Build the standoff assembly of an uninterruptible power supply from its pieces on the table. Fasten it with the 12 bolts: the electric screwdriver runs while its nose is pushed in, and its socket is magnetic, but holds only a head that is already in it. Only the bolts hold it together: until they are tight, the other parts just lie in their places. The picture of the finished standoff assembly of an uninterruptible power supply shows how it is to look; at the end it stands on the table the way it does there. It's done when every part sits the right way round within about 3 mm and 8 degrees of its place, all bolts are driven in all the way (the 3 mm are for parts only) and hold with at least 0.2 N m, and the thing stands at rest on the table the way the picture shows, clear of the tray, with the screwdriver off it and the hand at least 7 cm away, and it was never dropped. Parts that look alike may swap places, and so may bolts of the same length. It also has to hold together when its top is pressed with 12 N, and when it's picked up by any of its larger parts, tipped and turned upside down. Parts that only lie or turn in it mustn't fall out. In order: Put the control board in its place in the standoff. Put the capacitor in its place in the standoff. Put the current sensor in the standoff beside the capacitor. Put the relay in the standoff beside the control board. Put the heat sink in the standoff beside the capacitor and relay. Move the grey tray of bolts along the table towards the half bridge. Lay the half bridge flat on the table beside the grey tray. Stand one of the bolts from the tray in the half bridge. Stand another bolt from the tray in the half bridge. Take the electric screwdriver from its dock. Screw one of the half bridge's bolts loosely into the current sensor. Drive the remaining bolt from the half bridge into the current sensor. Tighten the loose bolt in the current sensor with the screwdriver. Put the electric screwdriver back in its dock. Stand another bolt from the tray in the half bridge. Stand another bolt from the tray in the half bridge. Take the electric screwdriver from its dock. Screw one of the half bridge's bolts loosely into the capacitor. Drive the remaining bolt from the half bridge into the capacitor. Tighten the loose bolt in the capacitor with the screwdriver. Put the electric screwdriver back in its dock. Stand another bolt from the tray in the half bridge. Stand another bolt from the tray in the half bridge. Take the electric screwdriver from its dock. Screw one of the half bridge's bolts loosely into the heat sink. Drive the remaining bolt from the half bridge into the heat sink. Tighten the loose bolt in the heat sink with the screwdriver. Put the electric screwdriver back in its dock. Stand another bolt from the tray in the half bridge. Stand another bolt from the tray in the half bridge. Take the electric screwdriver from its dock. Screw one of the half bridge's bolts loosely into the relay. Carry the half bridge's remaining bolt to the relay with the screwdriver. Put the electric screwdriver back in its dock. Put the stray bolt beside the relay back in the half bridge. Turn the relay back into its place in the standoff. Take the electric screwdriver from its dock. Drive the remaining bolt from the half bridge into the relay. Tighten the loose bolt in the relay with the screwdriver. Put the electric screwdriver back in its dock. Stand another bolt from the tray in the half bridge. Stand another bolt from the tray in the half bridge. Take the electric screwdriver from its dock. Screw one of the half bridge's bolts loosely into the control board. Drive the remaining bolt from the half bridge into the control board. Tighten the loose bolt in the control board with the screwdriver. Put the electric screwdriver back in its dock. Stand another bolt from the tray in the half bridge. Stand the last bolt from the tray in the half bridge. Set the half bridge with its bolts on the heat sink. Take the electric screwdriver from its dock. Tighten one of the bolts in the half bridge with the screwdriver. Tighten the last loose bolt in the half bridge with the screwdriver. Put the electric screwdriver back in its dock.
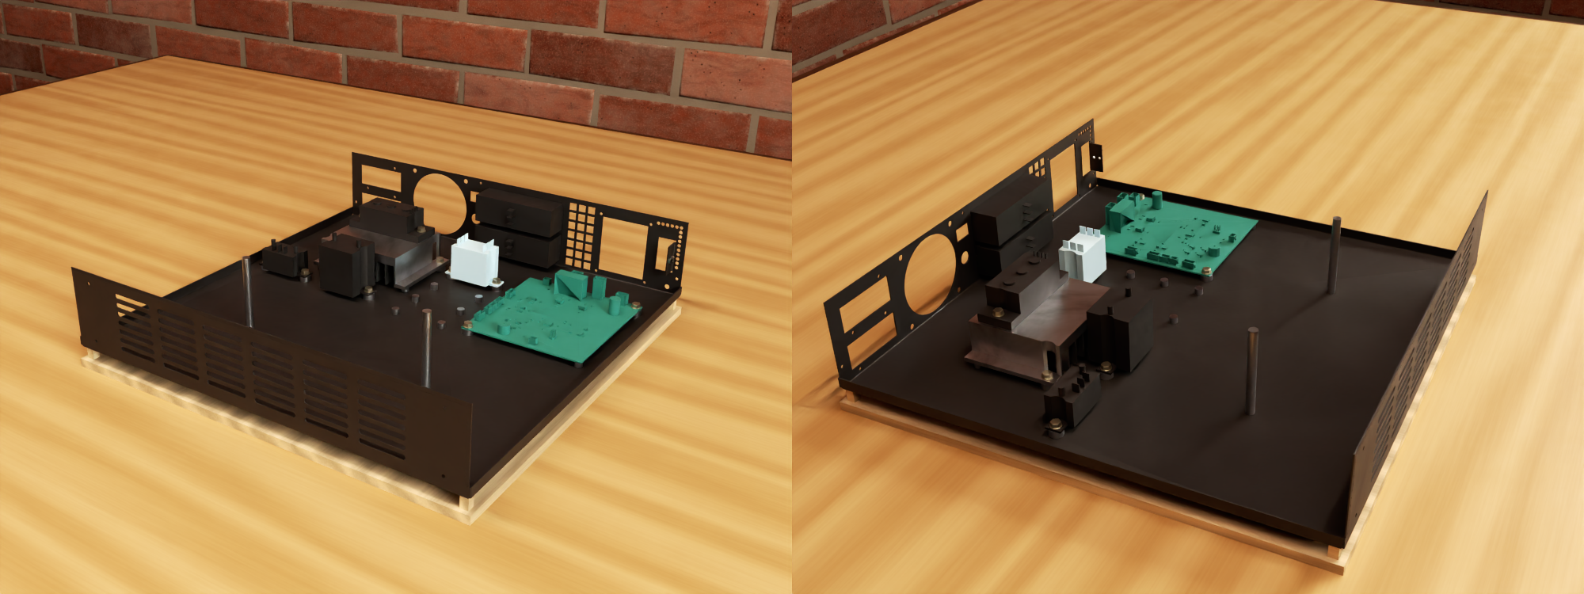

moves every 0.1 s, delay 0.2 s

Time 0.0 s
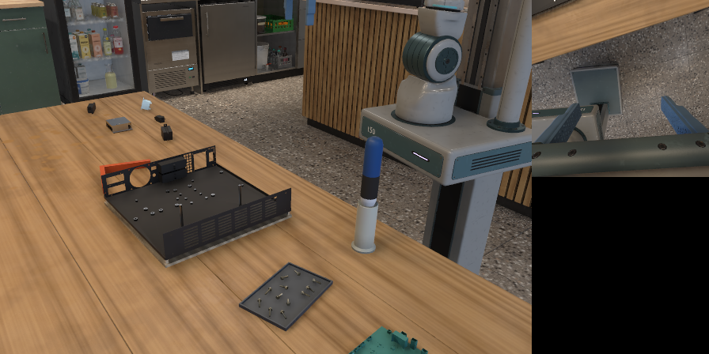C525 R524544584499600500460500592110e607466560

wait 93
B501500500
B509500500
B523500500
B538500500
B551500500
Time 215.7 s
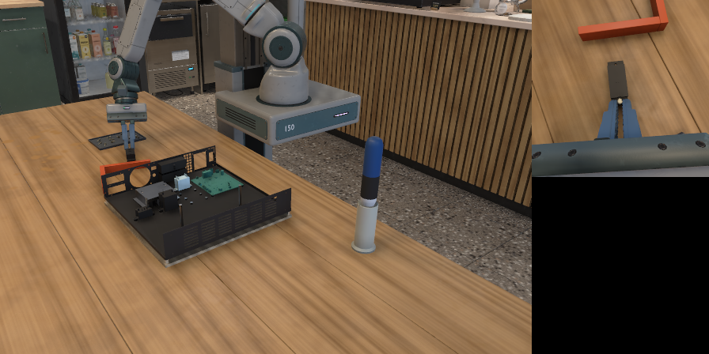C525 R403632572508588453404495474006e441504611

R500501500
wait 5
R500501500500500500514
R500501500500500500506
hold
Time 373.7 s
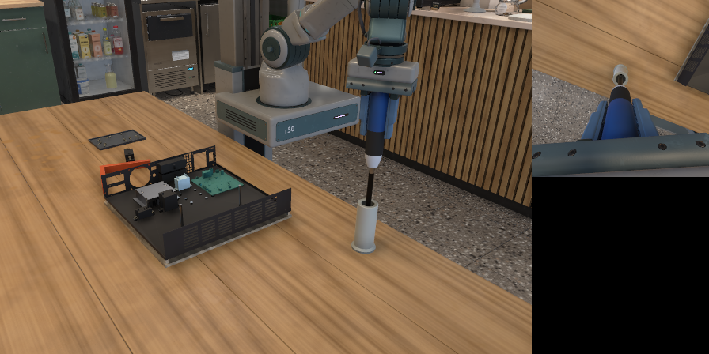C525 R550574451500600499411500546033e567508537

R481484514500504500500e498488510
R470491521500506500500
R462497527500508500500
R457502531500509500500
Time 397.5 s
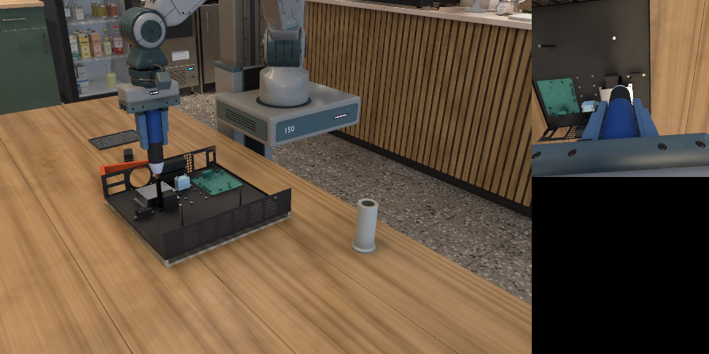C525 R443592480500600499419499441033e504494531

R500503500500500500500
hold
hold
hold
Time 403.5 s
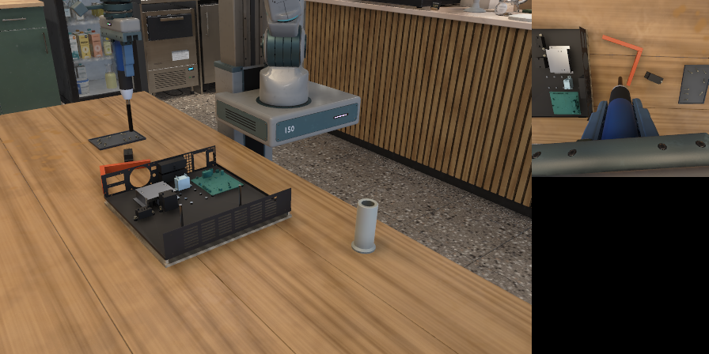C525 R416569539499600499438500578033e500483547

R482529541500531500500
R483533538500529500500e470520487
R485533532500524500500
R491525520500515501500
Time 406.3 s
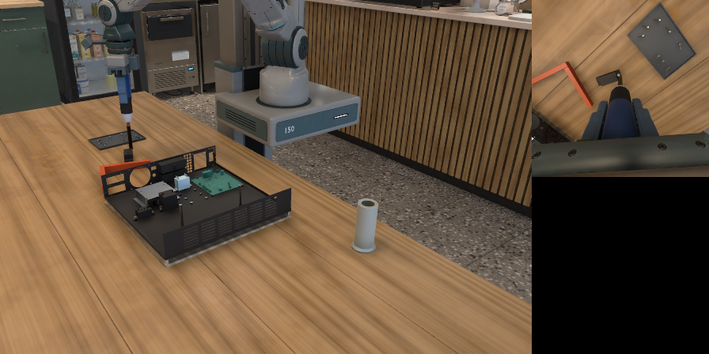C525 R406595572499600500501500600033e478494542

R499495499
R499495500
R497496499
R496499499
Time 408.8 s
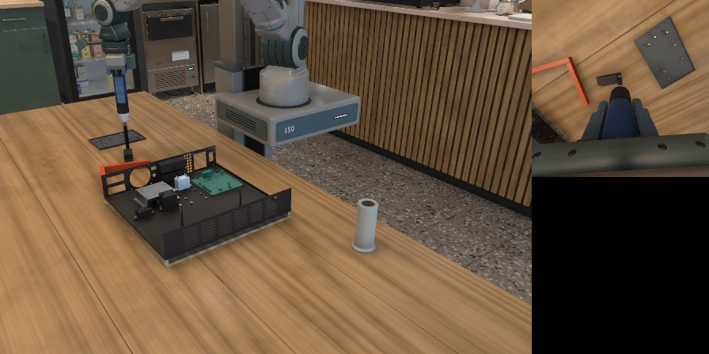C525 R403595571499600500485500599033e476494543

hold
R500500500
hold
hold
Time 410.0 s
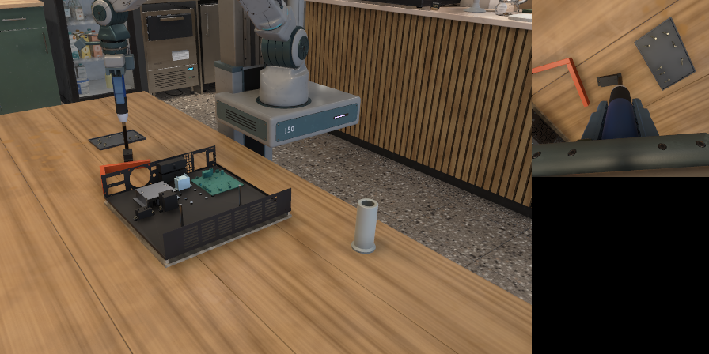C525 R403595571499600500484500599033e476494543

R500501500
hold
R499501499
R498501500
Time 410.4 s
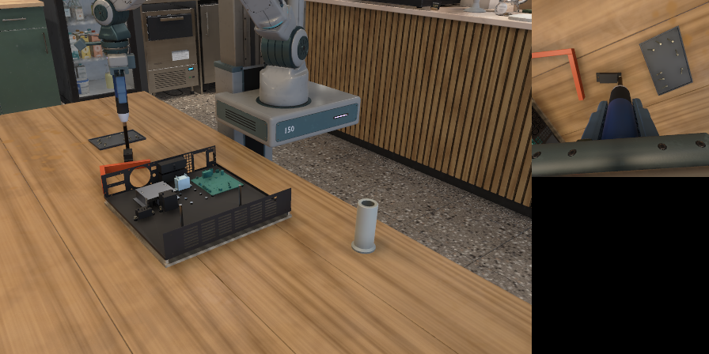C525 R403595572499600500469500595033e476493545

hold
hold
R500500500
hold
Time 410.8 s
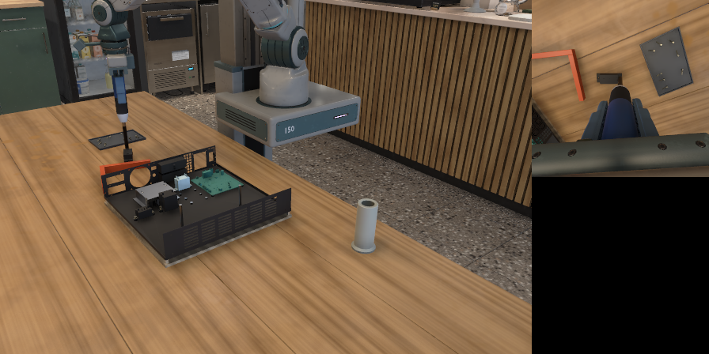C525 R403595571499600500469500595033e475493545

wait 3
R500499500
R501498500500499500500
R502498500500494500500
R502498501500487500500
R501499501500486500500
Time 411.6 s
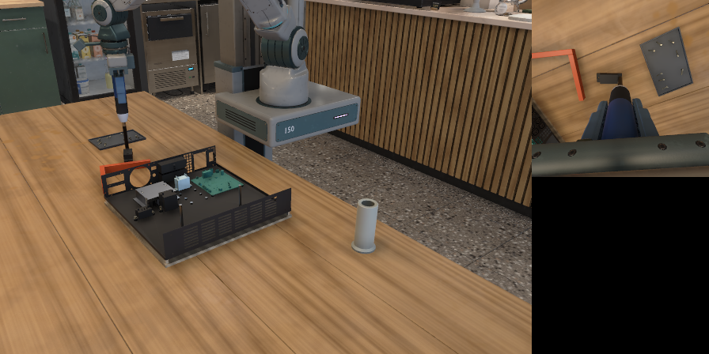C525 R403595571499600500468500595033e476493545

R500500501500491500500
hold
R499501500
R498501499
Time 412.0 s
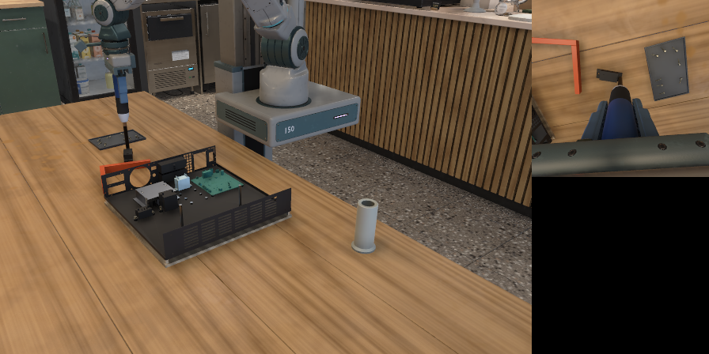C525 R403595572499600500453499588033e476491547

hold
hold
R500500500
hold
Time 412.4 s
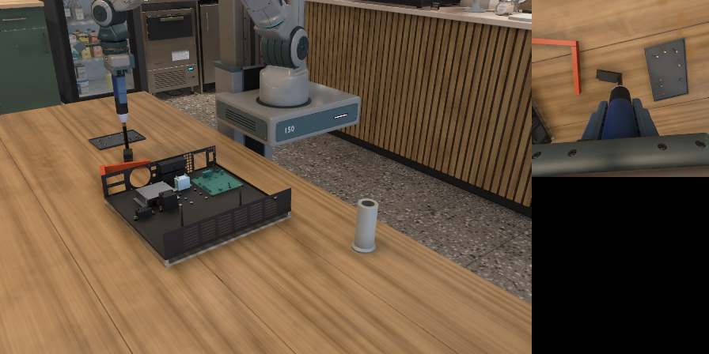C525 R403595571499600500454499589033e475492547

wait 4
R500498500499499500500
R501497500499495500500e502498501
R502497500500488501500
R502499500500485501500
R501500500500490500500
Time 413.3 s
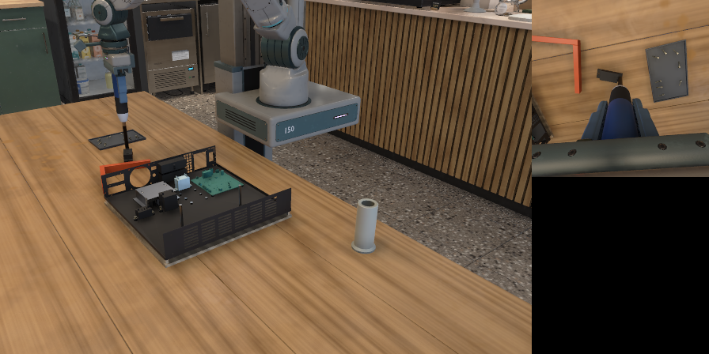C525 R403595571499600500449500586033e475491547

R499501501
R498500500
R498500499
hold
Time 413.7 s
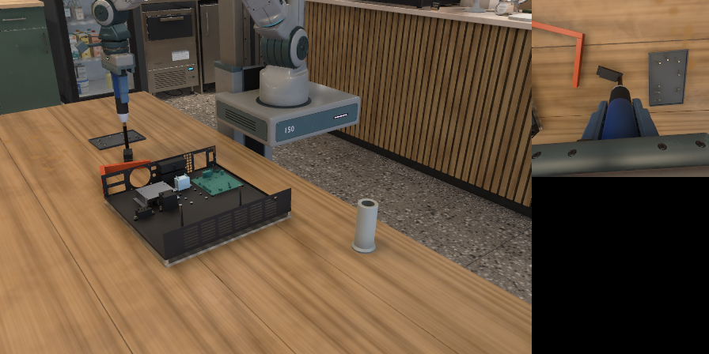C525 R403595572499600500440500580033e475490549

hold
hold
hold
hold
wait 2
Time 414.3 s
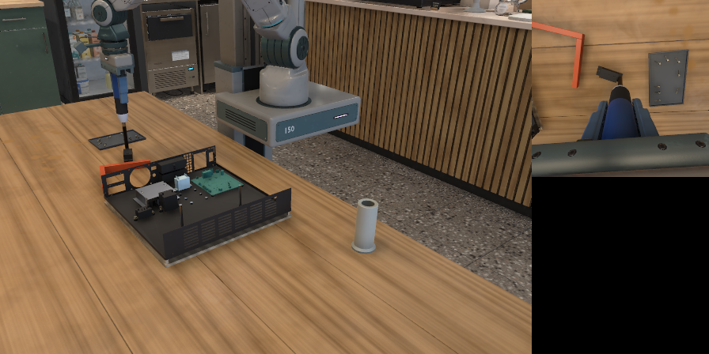C525 R402595571500600500440500580033e475491548

hold
R500499500500499501500
R500497501500498501500
R501497501500492500500
R502498501499485500500
R501500500499487500500
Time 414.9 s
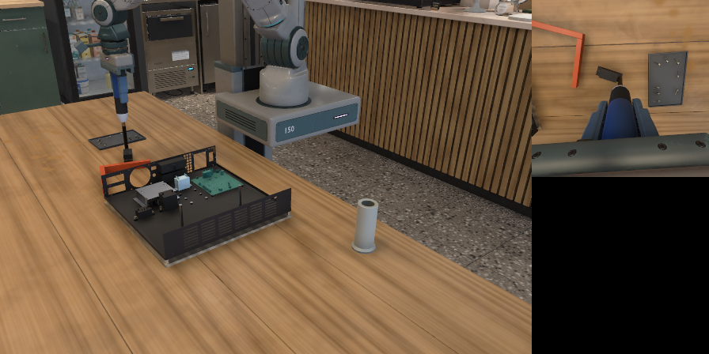C525 R402595571499600500438499578033e475491549

R501501500500494500500
R499501500
R498501499
hold
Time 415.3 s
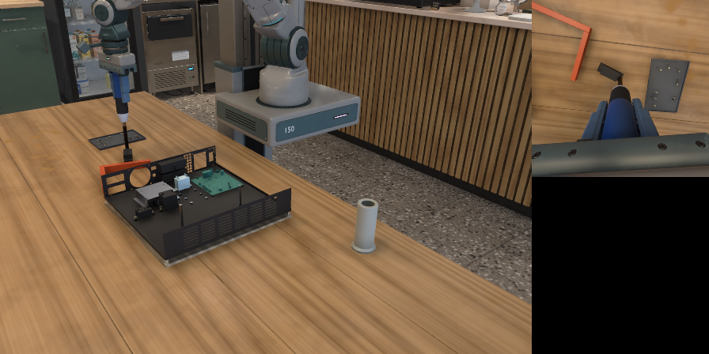C525 R403595571499600500427500569033e475489551

hold
hold
hold
hold
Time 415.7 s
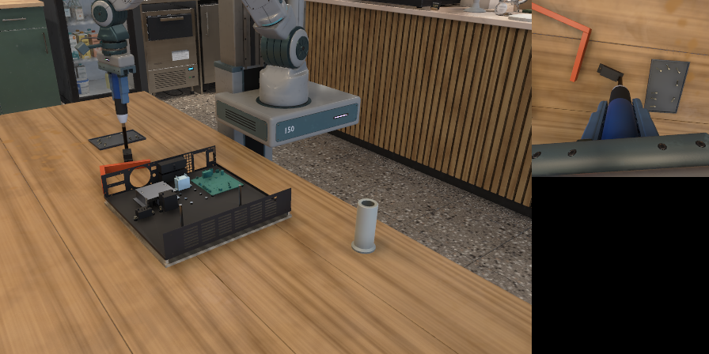C525 R402595571499600500427500569033e474490551

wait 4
R500498500
R500496500
R500491500
R500487500
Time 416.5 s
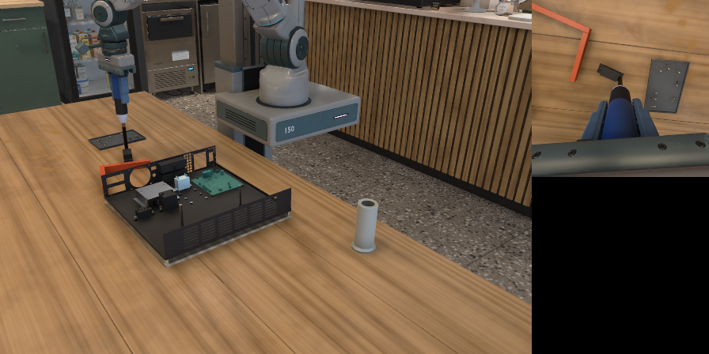C525 R402595571499600500427500569033e475490551

R504480494500497500500
R509474485500492500500
R516470474500487500500e529485503
R521470466500484500500
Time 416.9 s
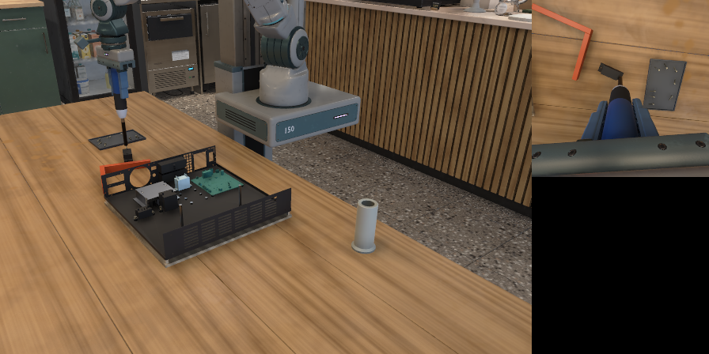C525 R402591571499600500427500568033e477488552

R524473461500481500500
R525478459500480500500
R526484456499479500500
R527490453499479500500
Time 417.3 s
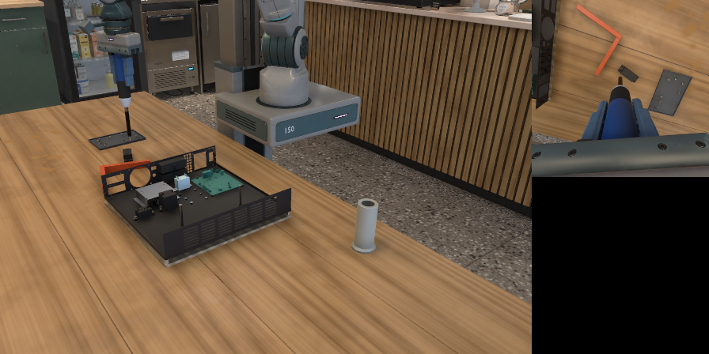C525 R410579558499600500414499550033e490481554

R528494453500478500500
R530497453500478500500e518498497
R529498453500478500500
R528500453500478500500
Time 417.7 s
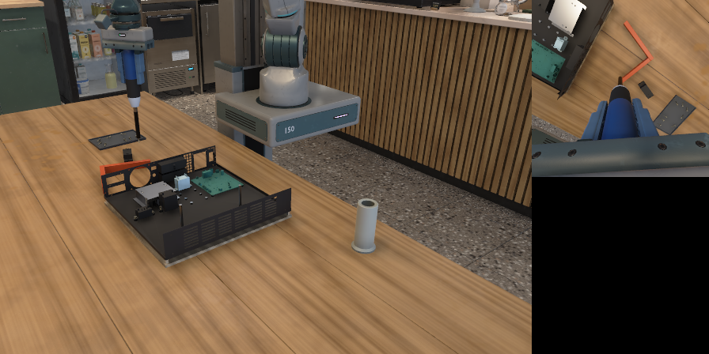C525 R421575539499600499403499522033e499477556

R526499454500477500500
R525499454500477499500
R525498454499478499500
R526499454499478500500
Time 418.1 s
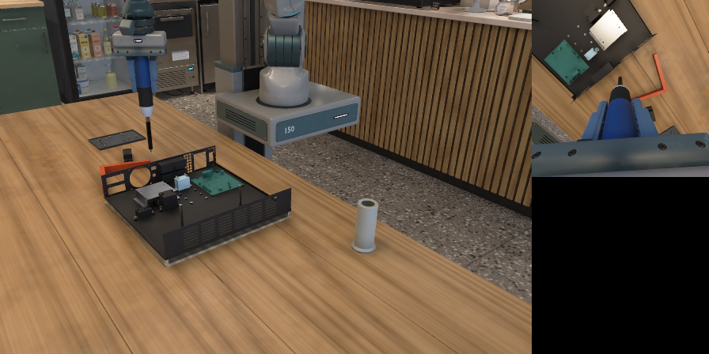C525 R432575520499600500400499491033e505478554

R528500454500478500500
R528500455500478500500
R523503461500481500500
R517507471499486500500e505509485
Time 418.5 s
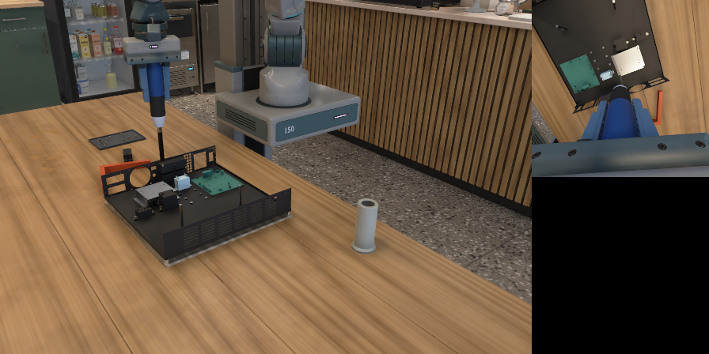C525 R443574501500600499408499460033e508480550

R510512482499491500500
R505517492
R501516498500499500500
R500512500
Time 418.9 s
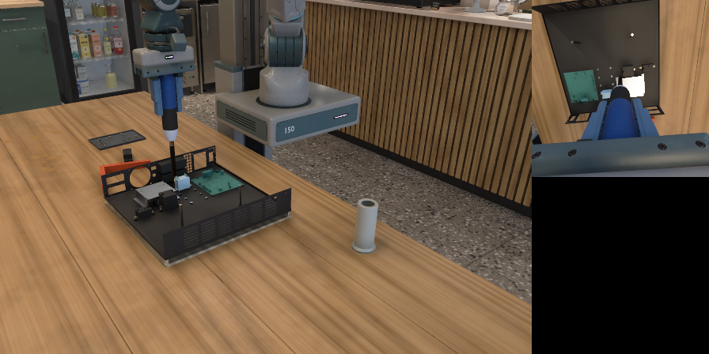C525 R451578488500600499419499441033e510483544

R500505500
R500501500
hold
hold
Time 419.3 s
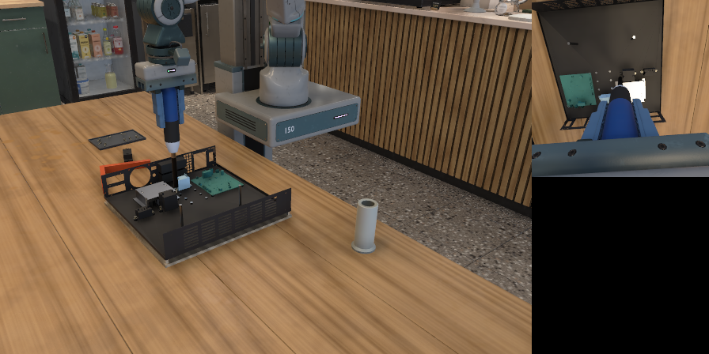C525 R451583487500600499420499440033e509485541

hold
hold
hold
hold
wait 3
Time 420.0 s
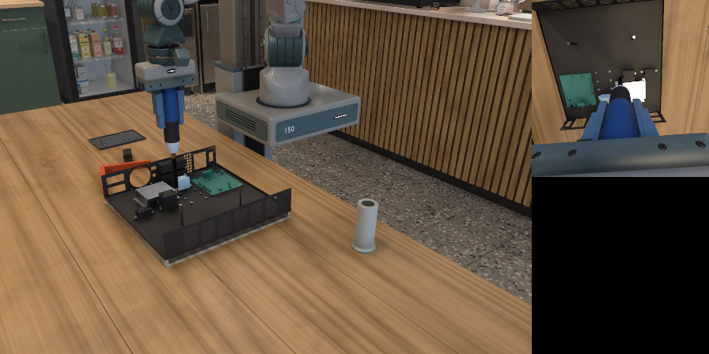C525 R451583487500600499420499440033e509485541

hold
hold
hold
hold
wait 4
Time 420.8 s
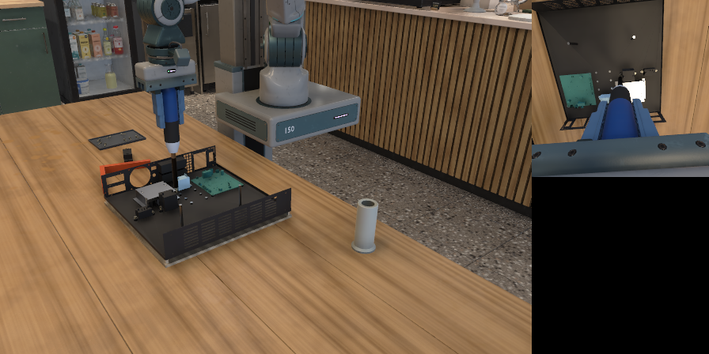C525 R451583487500600499420499440033e509485541

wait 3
R500503500
R499507500
R499511499
R499511499
R500510499
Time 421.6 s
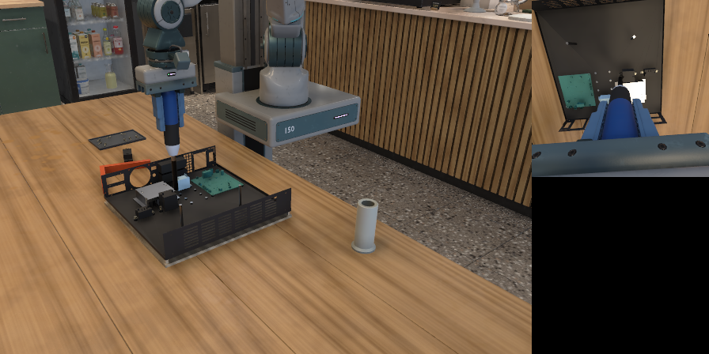C525 R451585487500600499420499440033e509485541

R500507500
R500505500
R500503500
R500502499
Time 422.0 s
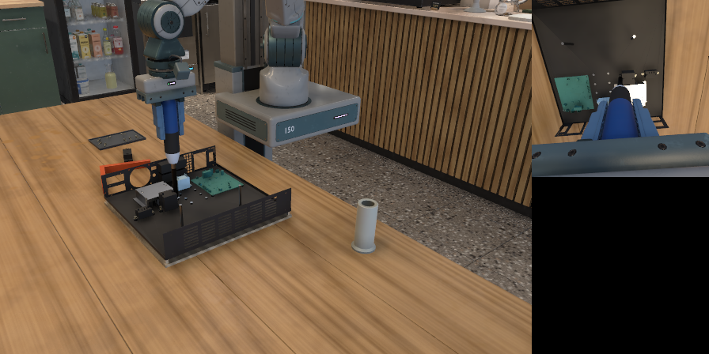C525 R451589486500600499420499441033e508487539

hold
hold
hold
hold
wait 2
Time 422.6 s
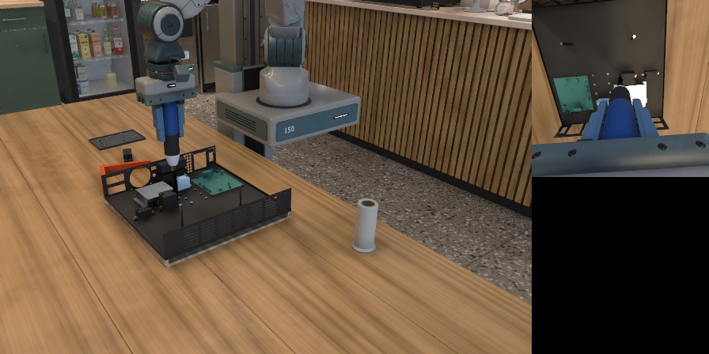C525 R451590486500600499420500440033e508488538

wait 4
R500499500
R501498500
R501497500
R500496501
R500497501
R500499500
R501501500
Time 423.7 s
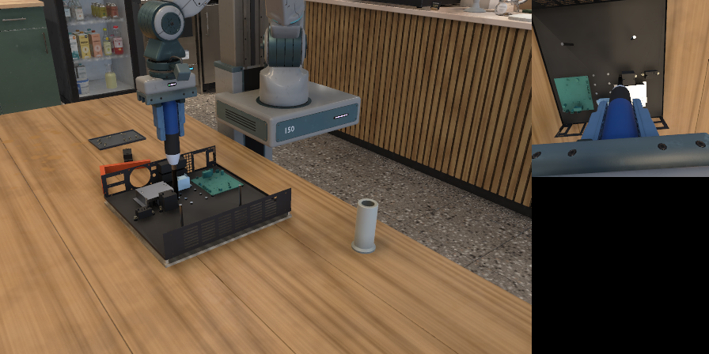C525 R451589486500600499420499440033e508487538

R500502500
hold
R500501500
hold
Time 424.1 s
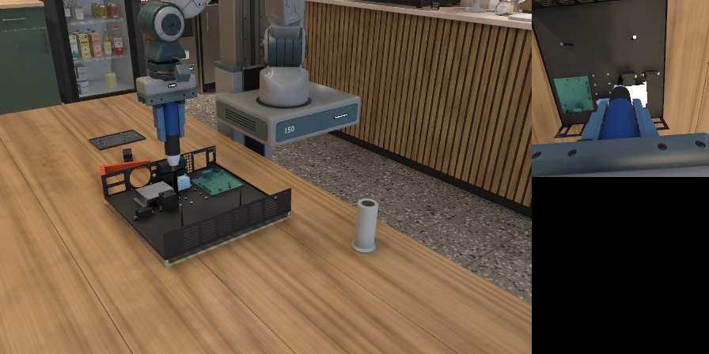C525 R451590486500600499420499440033e508487538

hold
hold
hold
hold
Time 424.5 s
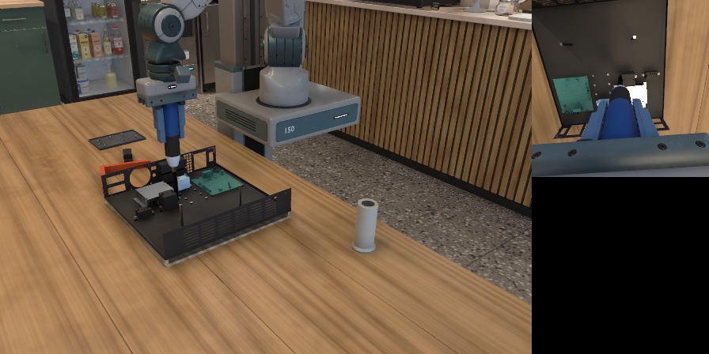C525 R451591486500600499420499440033e508488538

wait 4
R500500500
R500501500
R499502501
R499502501
R500502501
hold
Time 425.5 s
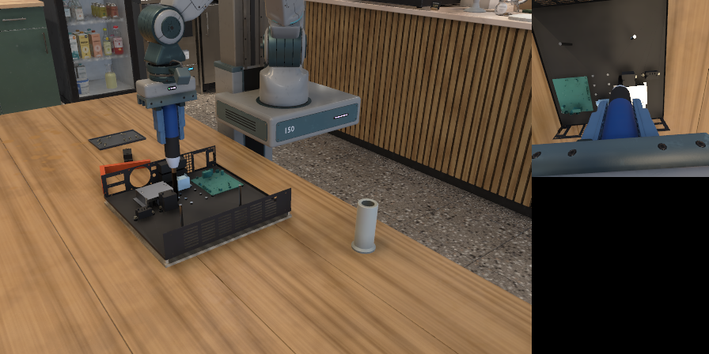C525 R451592486500600499420499440033e508488538

R500500500
R500500500
hold
hold
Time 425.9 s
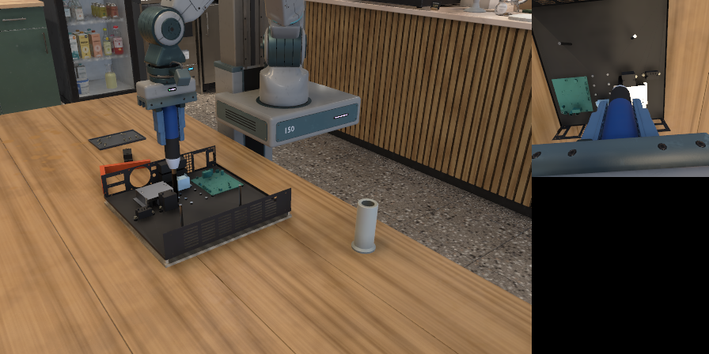C525 R451592486500600499420499440033e507488537

hold
hold
hold
hold
hold
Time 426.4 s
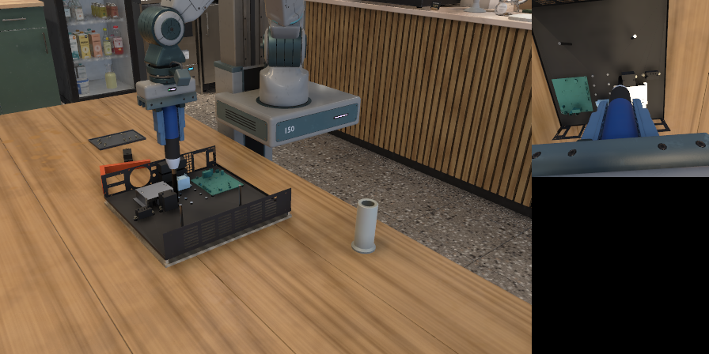C525 R451592486500600499420499440033e507488537

hold
R500501501
R500502501
R500504500
R500505500
hold
